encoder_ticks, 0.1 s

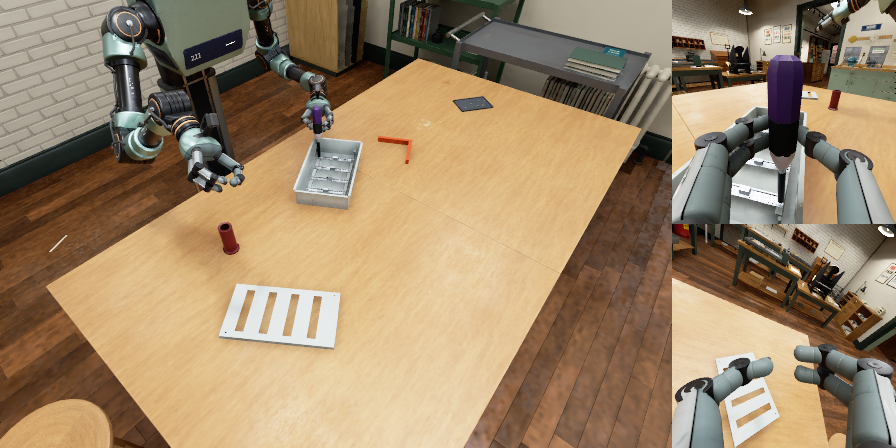R joints 30 29 105 16 -66 73, 701 -400 364, 92 -14 -36, 6 -87 49, 20, tips 0 -19 129, 12 18 131, -12 18 131. L joints -25 20 117 98 -40 7, 439 135 143, 66 -75 -10, -75 -66 -2, 24, tips 0 20 146, 12 -21 146, -12 -21 146. Torso joints 689. Base. Camera 1258 -710 877, -46 52 -72, 76 65 -1
2391,2379,3247,2230,1291,2883,20,0,-19,129,12,18,131,-12,18,131,1766,2279,3379,3163,1589,2130,24,0,20,146,12,-21,146,-12,-21,146,689,0,0,2048

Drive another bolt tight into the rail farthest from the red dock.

2390,2380,3247,2230,1292,2884,19,0,-18,129,12,17,131,-12,17,131,1765,2278,3377,3166,1588,2125,10,0,-4,135,12,-3,140,-12,-3,140,689,0,0,2048
